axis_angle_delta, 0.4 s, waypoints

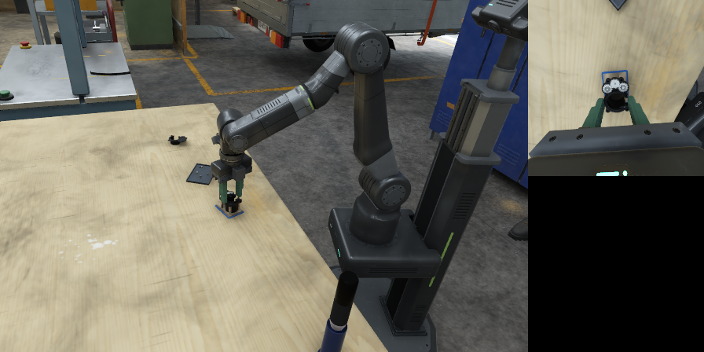R 515 12 818, -1 0 -100, -81 -59 1, 42. Base. Camera 513 942 1488, -8 -84 -54, -100 5 6

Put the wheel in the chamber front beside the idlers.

position: 0.1 0.0 -0.1; gripper: 5.7
